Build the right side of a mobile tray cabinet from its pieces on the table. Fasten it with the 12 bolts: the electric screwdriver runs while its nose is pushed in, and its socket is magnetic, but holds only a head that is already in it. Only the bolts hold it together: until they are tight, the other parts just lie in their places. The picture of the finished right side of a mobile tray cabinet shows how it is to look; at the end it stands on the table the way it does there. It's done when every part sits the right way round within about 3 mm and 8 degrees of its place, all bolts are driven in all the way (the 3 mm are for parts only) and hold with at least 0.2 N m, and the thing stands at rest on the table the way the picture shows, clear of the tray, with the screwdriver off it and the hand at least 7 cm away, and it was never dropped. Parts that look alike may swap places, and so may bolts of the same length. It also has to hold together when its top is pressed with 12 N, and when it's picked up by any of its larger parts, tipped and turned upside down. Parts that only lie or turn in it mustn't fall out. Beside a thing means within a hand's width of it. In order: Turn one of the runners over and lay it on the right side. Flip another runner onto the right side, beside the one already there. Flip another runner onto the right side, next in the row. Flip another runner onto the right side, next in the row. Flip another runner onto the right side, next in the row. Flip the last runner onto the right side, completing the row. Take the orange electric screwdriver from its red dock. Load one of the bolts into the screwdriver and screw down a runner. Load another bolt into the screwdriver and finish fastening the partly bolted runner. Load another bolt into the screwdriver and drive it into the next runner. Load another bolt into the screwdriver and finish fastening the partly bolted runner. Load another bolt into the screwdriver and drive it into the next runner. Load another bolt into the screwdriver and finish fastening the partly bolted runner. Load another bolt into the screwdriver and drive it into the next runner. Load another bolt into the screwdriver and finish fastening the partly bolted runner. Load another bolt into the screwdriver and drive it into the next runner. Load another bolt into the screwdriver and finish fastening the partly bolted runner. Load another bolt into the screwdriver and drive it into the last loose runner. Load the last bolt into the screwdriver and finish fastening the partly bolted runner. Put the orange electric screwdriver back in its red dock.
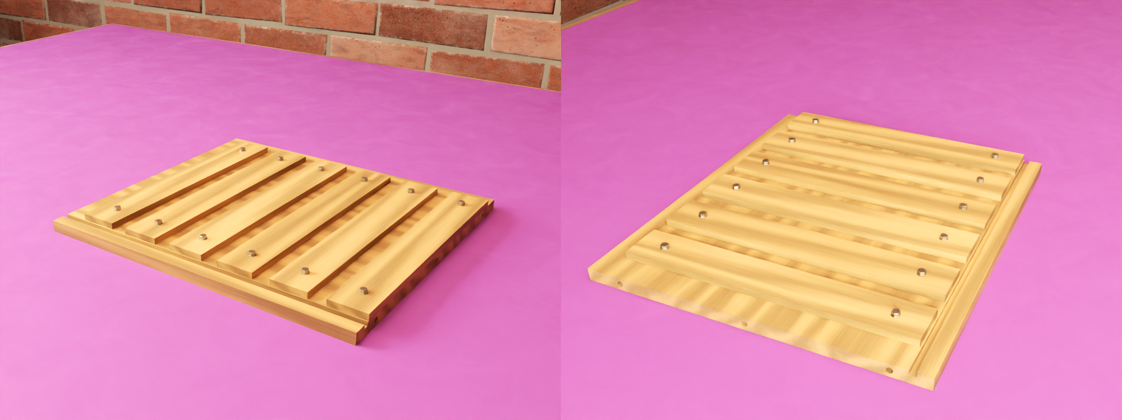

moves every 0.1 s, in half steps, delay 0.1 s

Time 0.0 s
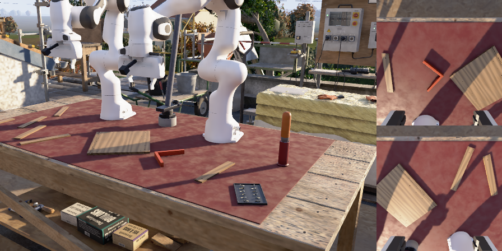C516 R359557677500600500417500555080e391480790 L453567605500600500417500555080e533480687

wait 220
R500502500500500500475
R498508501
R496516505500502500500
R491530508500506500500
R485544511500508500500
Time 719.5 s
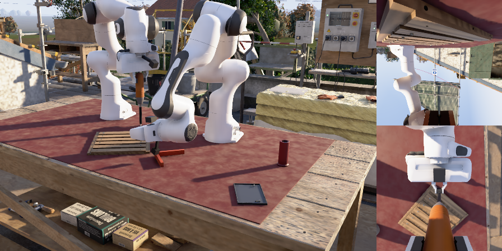C516 R448566632504600495431500427034e394496742 L448615632428515568431500427002e528502636

R500508500
R500510500
R500514500
R500514500
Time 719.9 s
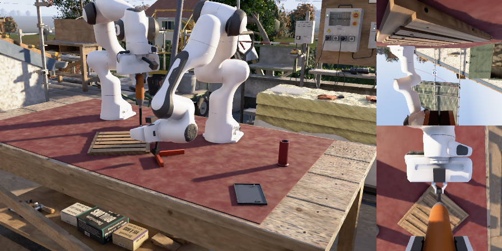C516 R448567632504600495431500427034e394496742 L448615632428515568431500427002e528502635

R498514501
R498512501
hold
R499506503500494500500
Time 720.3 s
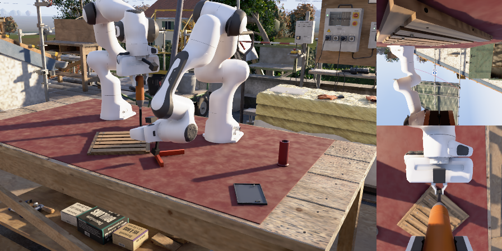C516 R448569632505600495431500427034e394496741 L448615632428515568431500427001e528502635

R499500503502480499500
R500498500502474499500
R500502500
R501502502500496500500
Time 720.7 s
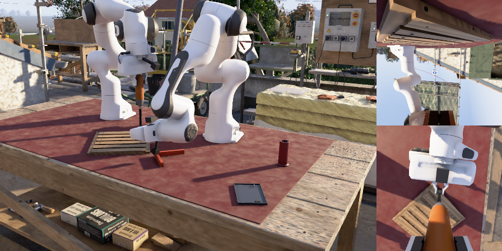C516 R448568632505600496442500419034e394496741 L448615632428515568431500427002e528502635

hold
hold
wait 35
L499498498500500500514
L499498498500500500507
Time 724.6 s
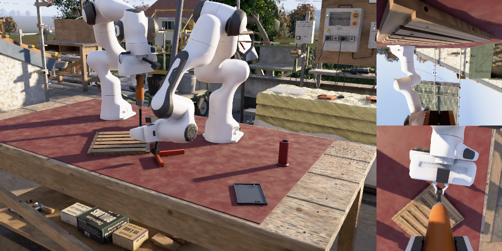C516 R448568632505600496442500419034e394496741 L448615632428515568431500427002e528502635

L500498500
hold
hold
R500492500 L501498497
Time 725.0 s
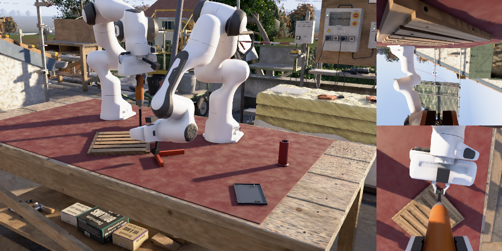C516 R448568632505600496442500419034e394496741 L448615632428515568431500427008e528502636

R500480500 L504498495
R500476500 L512498489
R500482500 L518498483
R492494502 L526498474494502501500
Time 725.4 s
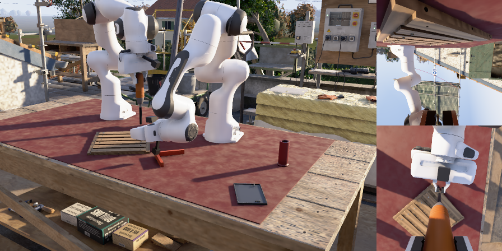C516 R448565632505600496442500418034e394496742 L449615631428515568431500427008e528501636

R482498505500502500500 L536498466488502502508
R468502509 L544500457481504504500
R454508512500504500500 L550504451475506505500
R439518518500506500500 L555508444465510508500
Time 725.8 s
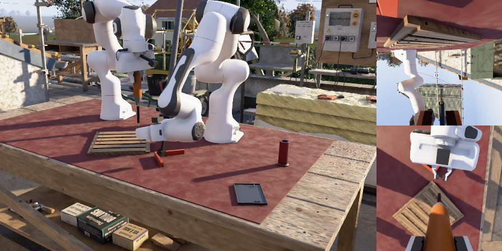C516 R444565633505600496441500419034e393494744 L456614624429520568430493429016e531500637

R425526522500506500500 L563510437458512510500
R418532525500506500500 L567512432451514511500
R412534527500508500500 L568514430449518511500
R407538527500508500500 L568516430448520509500
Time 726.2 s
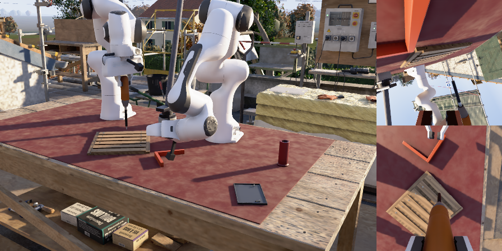C516 R429571638505600496438500422034e389490750 L469616611432535565426467441016e535499638

R403540527502508499500 L570516429448522509500
R412540527503508501500 L570514429448524506500
R426538523501506502500 L571514426450526505500
R444536518500506500500 L569514427452530504500
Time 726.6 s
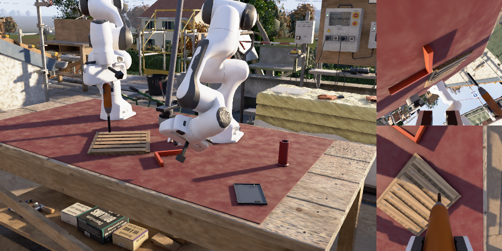C516 R412579643506600496434501425034e386487756 L482619598438552559423446466016e538498639

R457534513500504500500 L570516429452532504500
R473528508 L568516430454532503500
R484522504 L566516433458532503500
R494516501 L564516434462534501500
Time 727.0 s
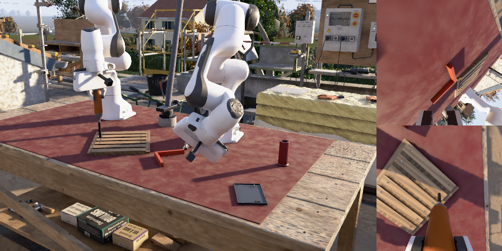C516 R400587647505600495432500427034e385487757 L499622580450571549422438510016e540499638

R498510501 L567514431461536499500e518512487
L570512429460540497500
L572512428459542496500
R502498499 L572514428462542494500
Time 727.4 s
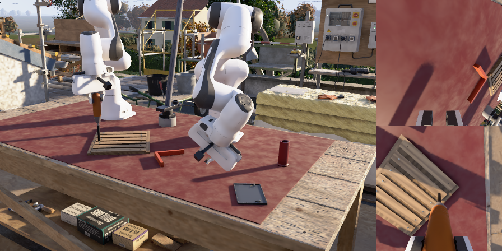C516 R399590647505600495432500427034e384487756 L514625566461584538431446549016e544502635

L572514428464542493500
L570516429466544492500
L570516429467546491500
L569514427471546489500
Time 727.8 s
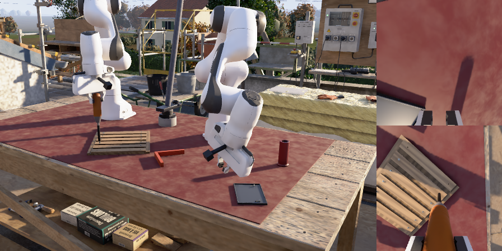C516 R399590647505600495432500427034e384487756 L529628550476594524451467580016e546506631

L569512427472546486500
L563514432473544485500
L556518441479538487500
L544522452482532489500
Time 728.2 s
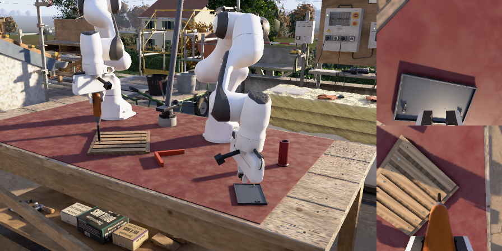C516 R399590647505600495432500427034e384487756 L544631535490599510480488597016e549511627

L538526462485526490500
L528524473489518492500
L517522481493510495500
L506518490496504497500
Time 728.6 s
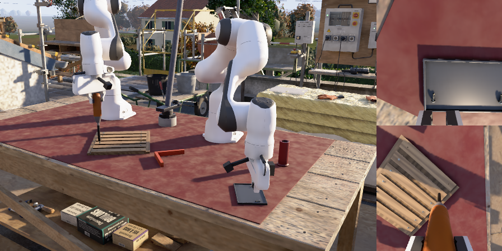C516 R399590647505600495432500427034e384487756 L553635527498600501500499600016e551517623

L501516497499502498500
hold
hold
L498502501
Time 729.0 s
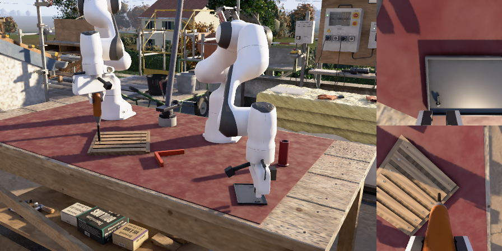C516 R399590647505600495432500427034e384487756 L554638525500600500503500600016e551519622

hold
hold
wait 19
R498500501 L500504500
L500508500
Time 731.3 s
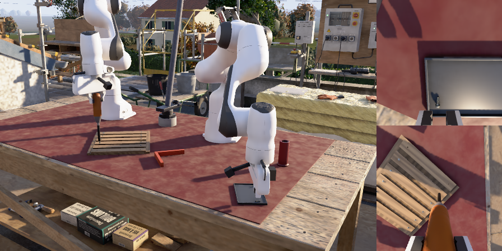C516 R399590647505600495432500427034e384487756 L553639525500600500502500600016e551519622

R497504502 L500516500
R495506503 L499520498
R495508503 L500520500
R497506502 L501512502
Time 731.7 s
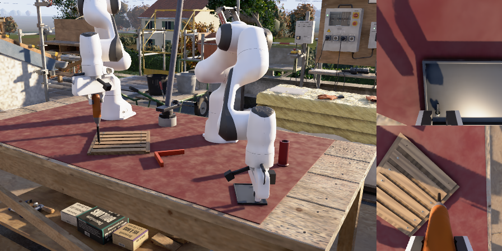C516 R398592647505600496432500427034e384488755 L553642525500600500502500600016e551521620

R499506503 L502506503
R499506503 L500504504
R498506501 L499502507
R498506501 L499500507
